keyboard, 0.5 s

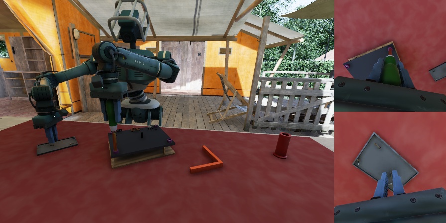R -505 334 621, 0 100 -1, 3 -1 -100, 13. L -185 181 496, 1 100 0, -98 1 20, 34. Base. Camera 370, 1 30 95, 100 -2 0

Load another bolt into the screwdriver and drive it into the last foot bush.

L> f1 x34
